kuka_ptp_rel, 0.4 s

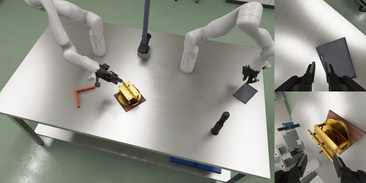R joints -27 43 -40 124 -59 33 38, 397 -74 151, -4 81 -59, -24 -58 -78, 60. L joints -44 38 49 117 -40 41 -9, 130 716 74, -5 3 -100, 81 59 -2, 24. Camera 1139 258 1235, -54 -15 -83, -25 97 -1

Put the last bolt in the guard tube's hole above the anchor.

L: PTP_REL {A1 -0.09, A2 0.87, A3 1.23, A4 -0.47, A5 -2.09, A6 0.11, A7 -0.54}
